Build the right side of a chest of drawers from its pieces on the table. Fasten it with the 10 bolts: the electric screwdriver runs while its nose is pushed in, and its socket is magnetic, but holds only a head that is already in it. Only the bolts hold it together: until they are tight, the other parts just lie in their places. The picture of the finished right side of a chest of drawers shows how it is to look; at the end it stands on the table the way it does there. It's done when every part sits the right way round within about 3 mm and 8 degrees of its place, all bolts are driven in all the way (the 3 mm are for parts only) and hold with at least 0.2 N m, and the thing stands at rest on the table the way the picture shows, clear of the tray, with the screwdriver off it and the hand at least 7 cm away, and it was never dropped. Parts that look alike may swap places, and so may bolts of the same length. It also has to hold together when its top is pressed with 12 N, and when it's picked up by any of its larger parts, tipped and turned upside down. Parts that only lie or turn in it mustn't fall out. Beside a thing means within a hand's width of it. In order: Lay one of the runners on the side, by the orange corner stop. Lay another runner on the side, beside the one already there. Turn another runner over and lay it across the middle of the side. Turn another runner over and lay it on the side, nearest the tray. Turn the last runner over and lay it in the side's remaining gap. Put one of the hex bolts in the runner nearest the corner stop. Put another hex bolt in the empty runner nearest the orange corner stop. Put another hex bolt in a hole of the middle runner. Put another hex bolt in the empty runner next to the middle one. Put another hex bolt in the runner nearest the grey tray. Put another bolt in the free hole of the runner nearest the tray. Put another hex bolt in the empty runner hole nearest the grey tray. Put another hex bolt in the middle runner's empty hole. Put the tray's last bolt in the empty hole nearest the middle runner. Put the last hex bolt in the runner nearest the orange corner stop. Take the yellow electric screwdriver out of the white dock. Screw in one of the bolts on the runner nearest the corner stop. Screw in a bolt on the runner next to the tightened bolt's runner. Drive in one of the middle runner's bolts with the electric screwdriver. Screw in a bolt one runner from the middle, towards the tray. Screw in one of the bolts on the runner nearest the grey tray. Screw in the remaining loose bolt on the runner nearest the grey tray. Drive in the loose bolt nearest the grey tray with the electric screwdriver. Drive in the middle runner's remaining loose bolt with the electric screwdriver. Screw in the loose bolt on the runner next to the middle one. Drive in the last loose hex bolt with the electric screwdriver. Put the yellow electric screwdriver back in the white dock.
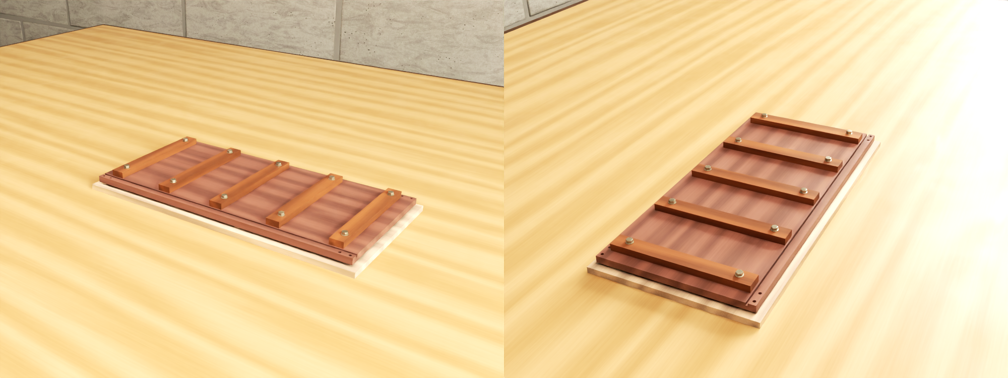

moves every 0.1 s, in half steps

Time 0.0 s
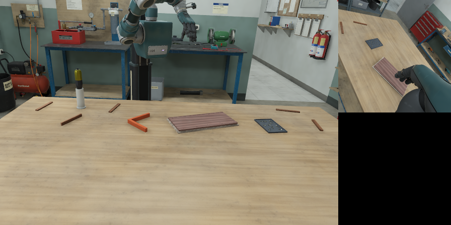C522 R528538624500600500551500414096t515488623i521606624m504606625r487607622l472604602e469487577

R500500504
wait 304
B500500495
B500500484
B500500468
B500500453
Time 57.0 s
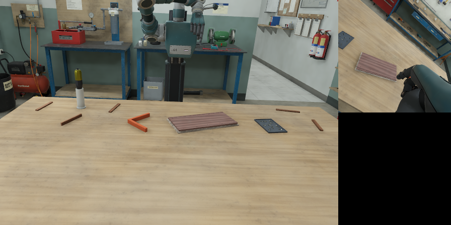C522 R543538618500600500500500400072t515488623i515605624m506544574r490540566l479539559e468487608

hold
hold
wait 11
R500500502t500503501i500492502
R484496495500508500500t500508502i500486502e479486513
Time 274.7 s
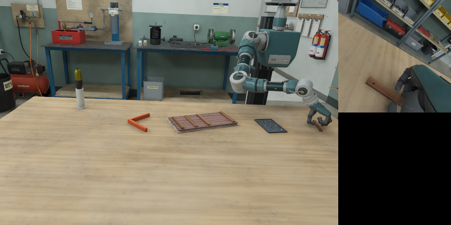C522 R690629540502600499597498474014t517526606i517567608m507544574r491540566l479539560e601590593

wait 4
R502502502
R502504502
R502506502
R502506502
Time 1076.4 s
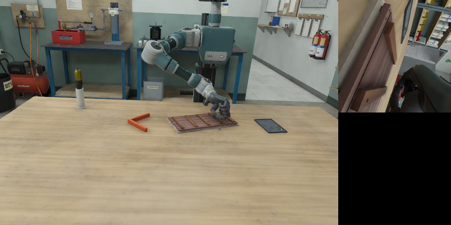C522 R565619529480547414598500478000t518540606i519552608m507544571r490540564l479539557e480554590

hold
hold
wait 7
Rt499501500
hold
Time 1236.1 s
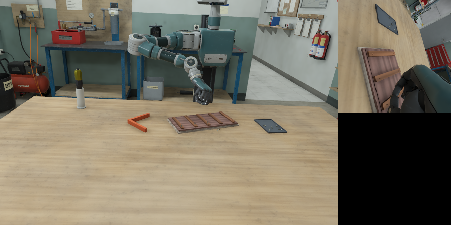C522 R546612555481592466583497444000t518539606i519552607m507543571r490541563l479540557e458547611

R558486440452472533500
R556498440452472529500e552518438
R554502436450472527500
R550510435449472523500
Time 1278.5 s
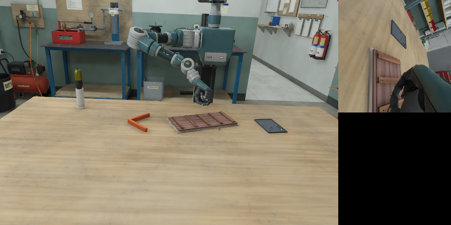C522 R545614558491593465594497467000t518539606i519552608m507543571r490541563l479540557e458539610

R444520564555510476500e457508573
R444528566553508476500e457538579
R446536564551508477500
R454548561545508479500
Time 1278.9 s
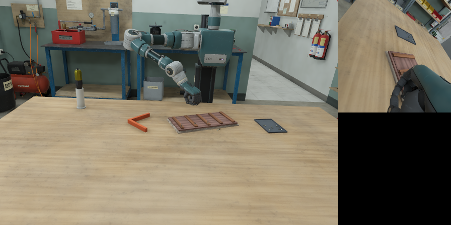C522 R534621572506600500591495460000t518539606i519552608m507543571r490541563l479540557e450543625

R469546542533506484500
R482542525519504491500
R495526510
R498510504
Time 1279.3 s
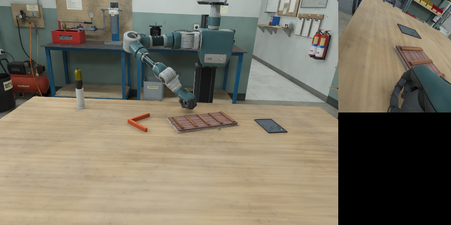C522 R531628576512599512590494457000t518539606i519552608m507543571r490541563l479540557e448547629

hold
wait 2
R502500502
R504504502
R504508502
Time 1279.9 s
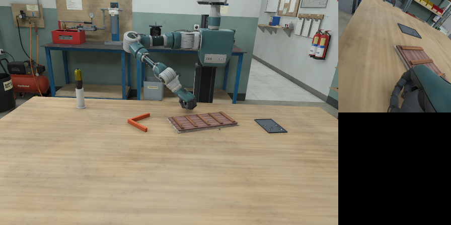C522 R531628576512599512590494457000t518539606i519552608m507543571r490541563l479540557e448547629

R502508500
R502508500
R502508502
R504510502
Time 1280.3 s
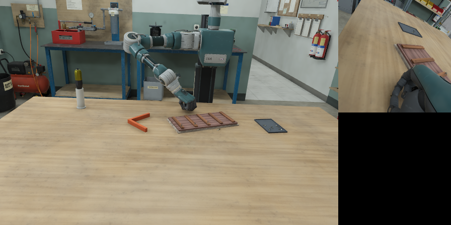C522 R531630576512599512590494457000t518539606i519552608m507543571r490541563l479540557e449548628

R504510502
R502498502
hold
Rt500499500i500501500
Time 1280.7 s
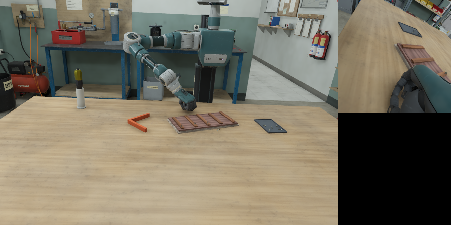C522 R531630576512599512590494457000t518539606i519552608m507543571r490541563l479540557e449548628

Rt500498500
Rt500497500i500502500
Rt500497500i499505500m500500501r500500501l500500501
Rt500499500m500500502r500500502
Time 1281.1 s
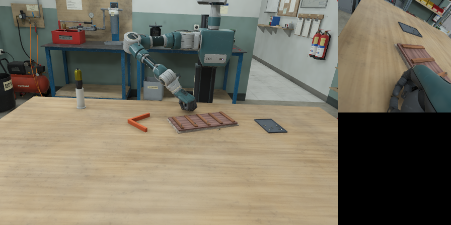C522 R531630576512599512590494457000t518536606i519555608m507543572r490541564l479540558e449548628

Rm500500502l500499502
Rm500500502
Ri500501500
Rr500500501
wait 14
R500492498
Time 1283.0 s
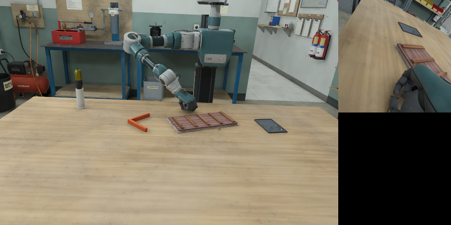C522 R531630576512599512590494457000t518536606i518558608m507543574r490541566l479539559e449548628

R496480494
R493476488
R493480486
R495488488
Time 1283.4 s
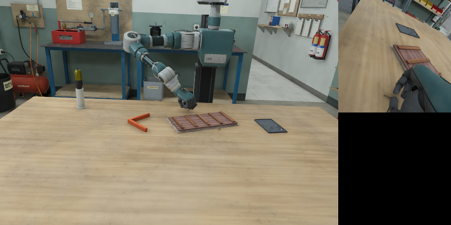C522 R530627574512599512590494457000t518536606i518558608m507543574r490541566l479539559e448547629

R500494494500500498500
hold
R502500504
hold
hold
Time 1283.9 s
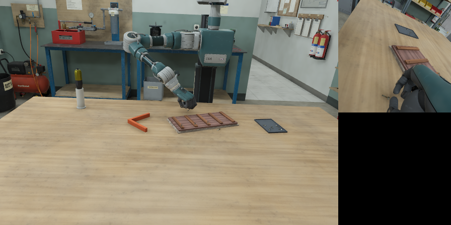C522 R529626573513598512590493457000t518536606i518558608m507543574r490541566l479539559e448547629

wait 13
R502500504
R505502508500498502500
R507504510
R507506510
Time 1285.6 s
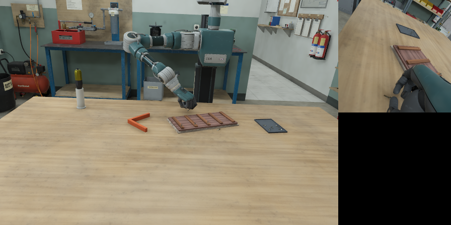C522 R530626574512599512590494458000t518536606i518558608m507543574r490541566l479539559e448547628

R505506510498498500500
R505506512498496500500
R505506510
R504508506
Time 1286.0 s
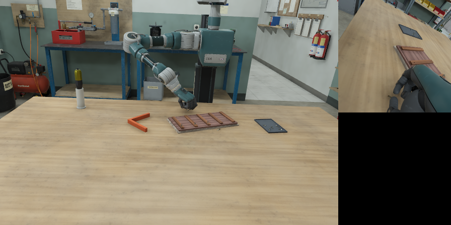C522 R530628576512599511591494460000t518536606i518558608m507543574r490541566l479539559e448548629

R502510502
R502510500
R502508500
R504506502
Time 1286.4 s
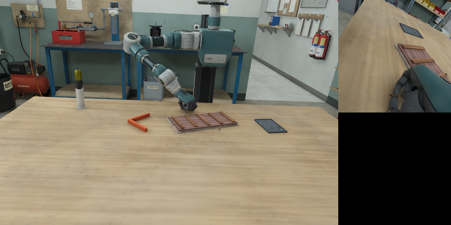C522 R530630576512599511591494460000t518536606i518558608m507543574r490541566l479539559e449548628

R502506504
R502498502
R502498502
Rt499499501
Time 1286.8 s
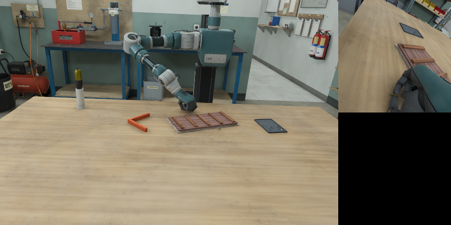C522 R531630576512599511591494459000t518536606i518558608m507543574r490541566l479539559e449548628

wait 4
R502500502
R502502502t500500501i500499500
Rt500504500i500495500
hold
Ri500495500
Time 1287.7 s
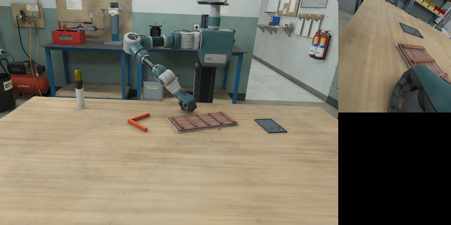C522 R530630576512599511591494459000t517539606i519554608m507543574r490541566l479539559e449548628

Rt500503500i500499500
Rt500499500i500499499r500500499
Rt500500499i500498498m500500498r500500497l500501498
Rt501500499i501497498m500500497l500500498
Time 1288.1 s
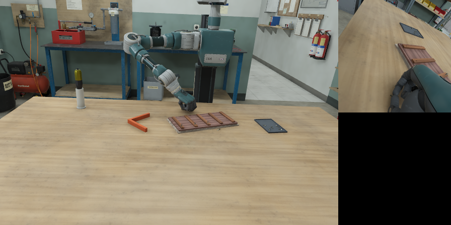C522 R531631576512599511591494460000t517539605i519553607m507543573r490541564l479539558e449548628

Ri500497499m500500497r500500497l500500497
Rt500501500i500498500m500500497r500500497l500500498
Rt500502500m500500497
Rr500501498l500501498
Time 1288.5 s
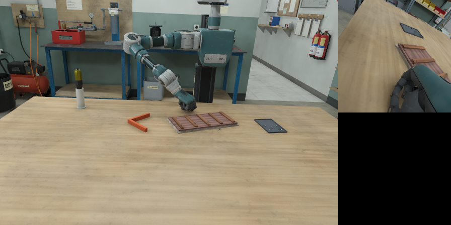C522 R531630576512599511591494460000t518539606i519552607m507543569r490541561l479539556e449548628

Rm500501498r500501498
Rt500502499m500501498
Rl500501499
Rr500500499
Rm500500499
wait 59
R502498502t500501499i500499500m500500501
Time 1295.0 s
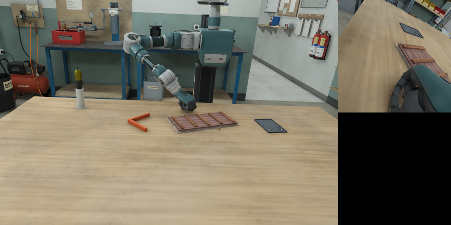C522 R531630576512599511591494460000t518539606i519552607m507544566r490542559l479541554e449548628

R504492500r500500501l500499501
R508476495496498502500t500501500m500500502r500500502
R515458487488498507500m500500502l500499502
R528444470475496514500m500500503r500499502
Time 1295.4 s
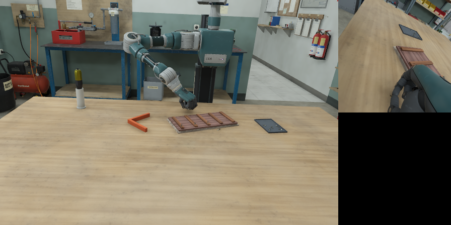C522 R532626574510599508592494460000t518540606i519553608m507544568r490542561l479540555e449547628

R543440455463494519500r500499502
R554446442453492521500l500500501
R558456438449492523500m500500501
R558468436445492524500r500500501l500500501
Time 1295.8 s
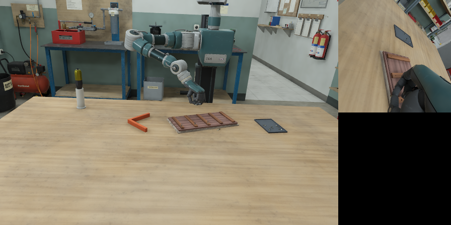C522 R540616562496598480594497466000t518540606i519553608m507544570r490541563l479540556e453543619

R558476434445492522500
R558486436443492520500m500500501
R560492434443494520500
R562502434443494520500
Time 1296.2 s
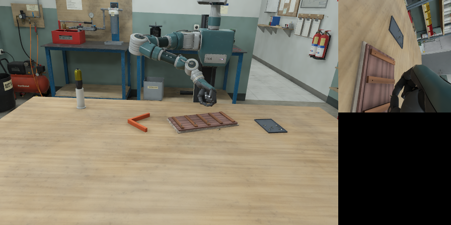C522 R552612548485582445596498472000t518540606i519553608m507544571r490541563l479540557e461548606

R564510432443494518500e556562442
R558524432445494516500l500500501
R550534439449494515500
R533540458465496510500
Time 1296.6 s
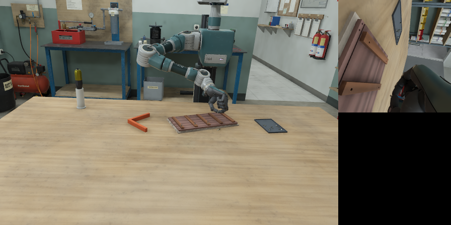C522 R563614533481555419597499476000t518540606i519553608m507544571r490541563l479540558e473561596

R519538479478498507500
R506524494
R502510500
hold
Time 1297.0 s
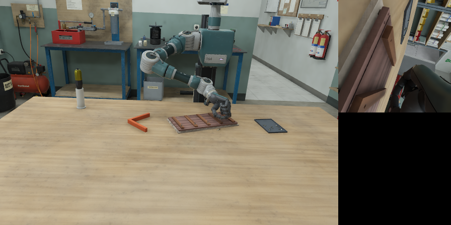C522 R566619530480546414597500477000t518540606i519553608m507544571r490541563l479540558e476568595

hold
hold
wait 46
Rt499500500
hold
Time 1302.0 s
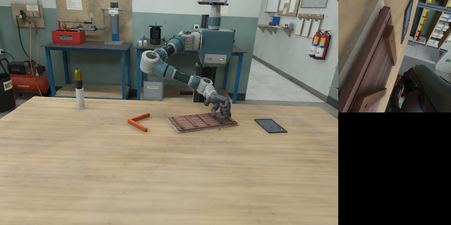C522 R565619530480546414597500477000t517540606i519553608m507544571r490541563l479540558e476568595

hold
hold
hold
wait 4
Rt501500500
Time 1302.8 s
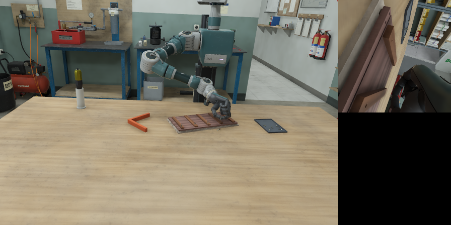C522 R565619530480546414597500477000t517539606i519552608m507544571r490541563l479540558e476568595

hold
hold
hold
hold
hold
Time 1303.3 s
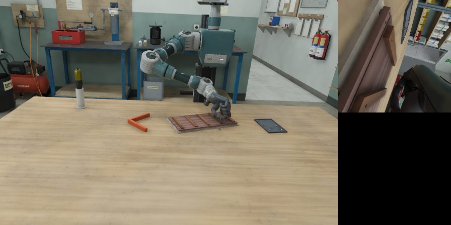C522 R565619530480546414597500477000t518539606i519552608m507544571r490541563l479540558e476568595

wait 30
R502500502
R502504502
R502506502
R504508502
R504508502
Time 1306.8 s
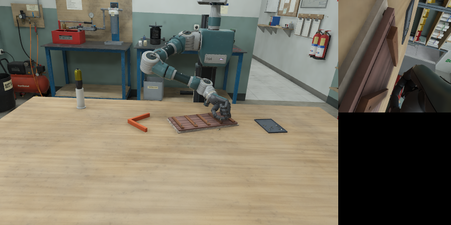C522 R566620530480546414597500477000t518539606i519552608m507544571r490541563l479540558e476568595

R502508504
hold
R500502502
hold
R502500502
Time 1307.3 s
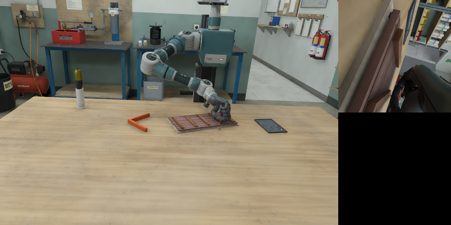C522 R566622530480546414597500477000t518539606i519552608m507544571r490541563l479540558e477569595

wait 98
R500500502
hold
hold
R500500502
hold
hold
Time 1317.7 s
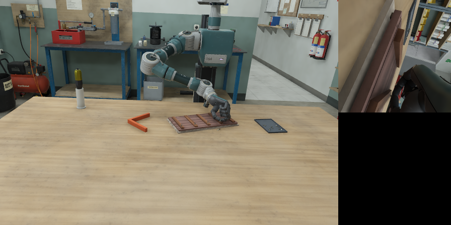C522 R565622530480546414597500477000t518539606i519552608m507544571r490541563l479540558e476570595

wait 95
R504500502
hold
hold
hold
hold
hold
hold
hold
hold
hold
hold
hold
hold
hold
hold
hold
hold
hold
hold
hold
hold
hold
hold
hold
hold
hold
hold
hold
hold
hold
hold
hold
hold
hold
hold
hold
hold
hold
hold
hold
hold
hold
hold
hold
hold
hold
hold
hold
hold
hold
hold
hold
hold
hold
hold
hold
hold
hold
hold
hold
hold
hold
hold
hold
hold
hold
hold
hold
hold
hold
hold
R500500504
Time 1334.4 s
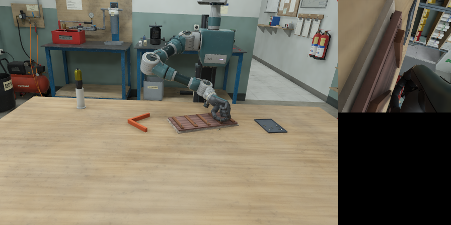C522 R566622530480546414597500477000t518539606i519552608m507544571r490541563l479540558e477570595

hold
hold
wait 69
Ri500501500
Rt500499500
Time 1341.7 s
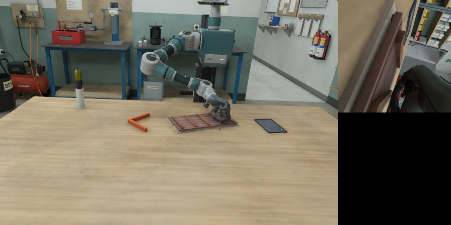C522 R565622530480546414597500477000t518539606i519553608m507544571r490541563l479540558e476570595

Rt500498500i500502500
Rt500495500i499506500m500500501r500500501l500500501
Rt500497500m500500502r500500502
hold
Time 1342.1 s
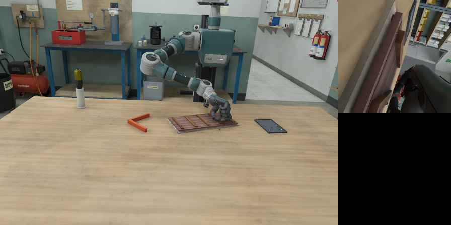C522 R565622530480546414597500477000t518536606i518558608m507544573r490540565l478540559e476570595

Rm499500502l500499501
R502498502r500500501
R502496502
R504492502
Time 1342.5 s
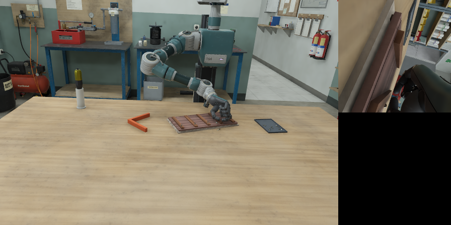C522 R566622530480546414597500477001t518535606i518559608m506544574r490540566l478539560e476570595

R502488502e500488498
R502486502
R500486502
R500490502
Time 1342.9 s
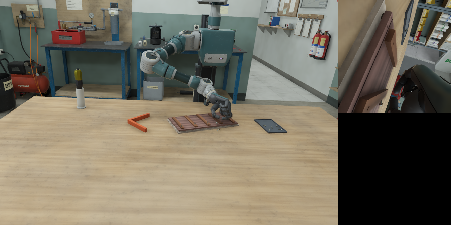C522 R566619530480546414597500477001t518535606i518559608m506544574r490540566l478539560e476568595

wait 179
R502498502
hold
hold
hold
hold
hold
hold
hold
hold
hold
hold
hold
hold
hold
hold
hold
hold
hold
hold
hold
R502498502
hold
hold
hold
hold
hold
R500498500
hold
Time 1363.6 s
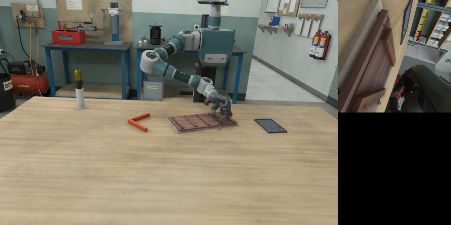C522 R566619530480546414597500477001t518535606i518559608m506544574r490540566l478539560e476567595

hold
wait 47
R502494502
R502482502
R502472502
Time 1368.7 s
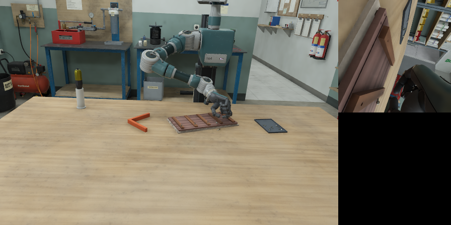C522 R565617530480546414597500477001t518535606i518559608m506544574r490540566l478539560e476566595

R502470502
R502476502
hold
hold
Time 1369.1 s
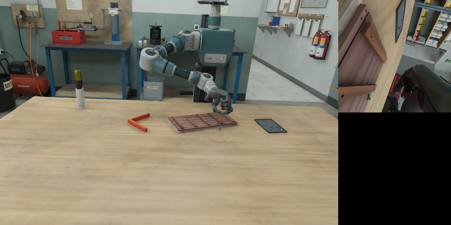C522 R566613530480546414597500477001t518535606i518559608m506544574r490540566l478539560e475564595

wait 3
Ri500499501
Rt500503496i499500507
Rt501507488i499494514
Rt502508483i499490514
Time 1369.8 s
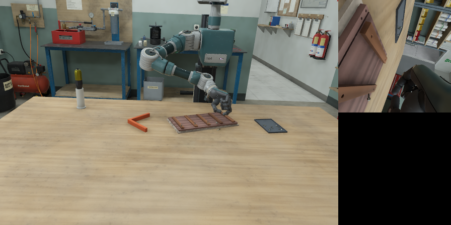C522 R566613530480546414597500477000t518540599i517558620m506544574r490540566l478539560e475564595

Rt503506481i500489508
Rt502503486l499500500
Rt501501491
hold
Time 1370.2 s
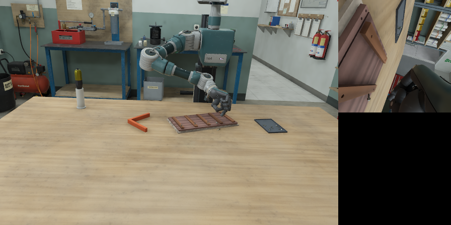C522 R566613530480546414597500477000t521544582i517548624m506544574r490540566l478539560e475564595

hold
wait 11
R502494500502506498500
R502484498508514495500e511486487
R504480496516526493500
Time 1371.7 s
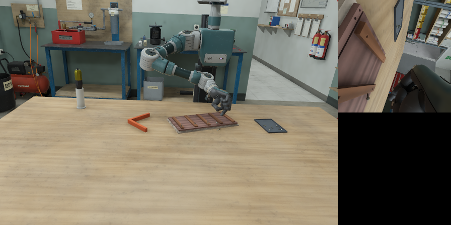C522 R565612530477548416596499473000t521545581i517548624m506544574r490540566l477539560e476563594

R503482492523538488500
R501488490527546484500
R499490490527548480500
R499494490523548478500e537504477
